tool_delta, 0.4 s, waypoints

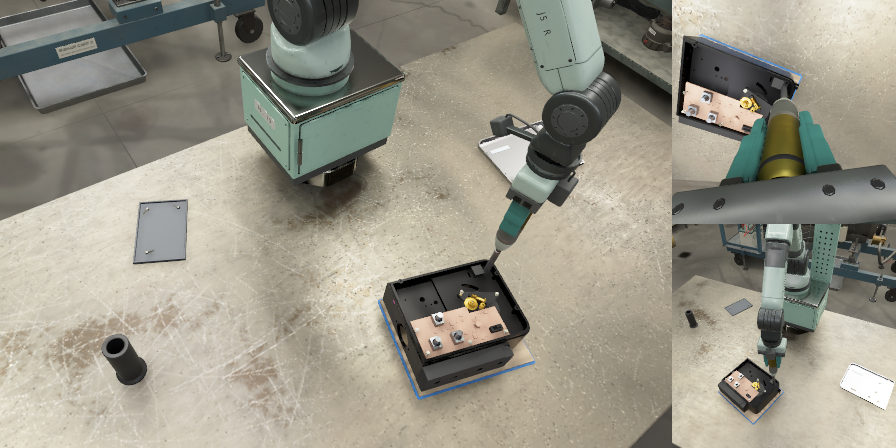R 335 608 487, 0 100 -1, 64 1 77, 33. Camera 829, 6 80 60, 100 -8 0

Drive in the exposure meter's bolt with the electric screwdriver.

R500500503499501500490
